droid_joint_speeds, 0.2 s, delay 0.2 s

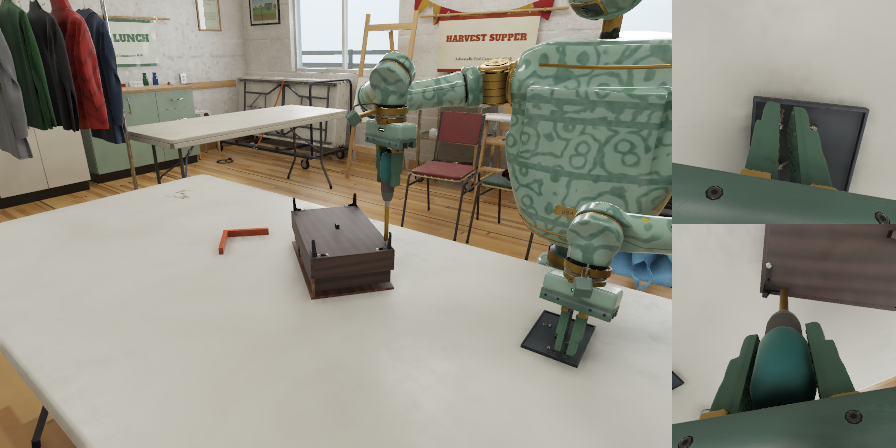R joints 82 52 -62 103 133 -135 -67, 490 -286 254, 1 0 -100, -26 -96 0, 34. L joints 55 23 -64 88 76 -105 83, 520 116 31, 18 -1 -98, -7 -100 0, 9. Torso joints 311. Base. Camera 1269 240 515, -70 -61 -36, -65 76 -1

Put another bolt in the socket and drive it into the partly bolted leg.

[-0.06, 0.00, 0.02, 0.00, -0.06, 0.03, -0.04, 1.00, -0.03, -0.02, -0.01, -0.07, -0.07, 0.08, -0.06, 0.92, 0.000, 0.000, 0.000, 0.00]
